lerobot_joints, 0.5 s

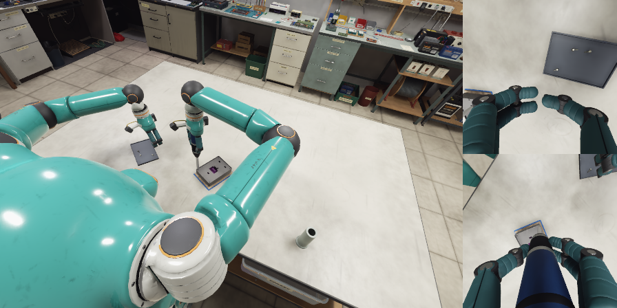R joints 95 38 -70 99 88 -90 36, 443 -14 948, 3 2 -100, 71 71 4, 27, tips 0 -23 145, 12 21 145, -12 21 146. L joints 56 56 -41 105 77 -90 -67, 453 199 854, -1 -20 -98, 48 86 -18, 5, tips 0 12 130, 12 -11 131, -12 -10 131. Torso joints 466. Base. Camera -33 -307 1530, 64 20 -74, 38 -92 8
{"right_j1.pos": 95.1, "right_j2.pos": 37.8, "right_j3.pos": -69.6, "right_j4.pos": 98.9, "right_j5.pos": 87.9, "right_j6.pos": -90.4, "right_j7.pos": 35.7, "right_grip.pos": 21, "right_thumb_x.pos": 0.0, "right_thumb_y.pos": -22.8, "right_thumb_z.pos": 144.8, "right_index_x.pos": 11.5, "right_index_y.pos": 21.1, "right_index_z.pos": 145.4, "right_middle_x.pos": -11.5, "right_middle_y.pos": 21.3, "right_middle_z.pos": 145.7, "left_j1.pos": 55.6, "left_j2.pos": 55.9, "left_j3.pos": -40.6, "left_j4.pos": 104.7, "left_j5.pos": 77.3, "left_j6.pos": -89.8, "left_j7.pos": -67.0, "left_grip.pos": 4, "left_thumb_x.pos": 0.0, "left_thumb_y.pos": 11.6, "left_thumb_z.pos": 129.5, "left_index_x.pos": 11.5, "left_index_y.pos": -10.6, "left_index_z.pos": 130.8, "left_middle_x.pos": -11.5, "left_middle_y.pos": -10.5, "left_middle_z.pos": 130.6, "t1.pos": 466.3, "forward.pos": 0.0, "left.pos": 0.0, "turn_left.pos": 0.0}

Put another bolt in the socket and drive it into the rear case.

{"right_j1.pos": 95.1, "right_j2.pos": 37.8, "right_j3.pos": -69.5, "right_j4.pos": 99.0, "right_j5.pos": 88.0, "right_j6.pos": -90.5, "right_j7.pos": 35.7, "right_grip.pos": 10, "right_thumb_x.pos": 0.0, "right_thumb_y.pos": 7.3, "right_thumb_z.pos": 131.4, "right_index_x.pos": 11.5, "right_index_y.pos": -2.7, "right_index_z.pos": 134.6, "right_middle_x.pos": -11.5, "right_middle_y.pos": -3.2, "right_middle_z.pos": 135.7, "left_j1.pos": 59.2, "left_j2.pos": 55.8, "left_j3.pos": -49.2, "left_j4.pos": 104.9, "left_j5.pos": 71.4, "left_j6.pos": -92.2, "left_j7.pos": -95.9, "left_grip.pos": 4, "left_thumb_x.pos": 0.0, "left_thumb_y.pos": 11.5, "left_thumb_z.pos": 129.6, "left_index_x.pos": 11.5, "left_index_y.pos": -10.9, "left_index_z.pos": 131.0, "left_middle_x.pos": -11.5, "left_middle_y.pos": -10.8, "left_middle_z.pos": 130.7, "t1.pos": 466.5, "forward.pos": 0.0, "left.pos": -0.2, "turn_left.pos": 0.0}
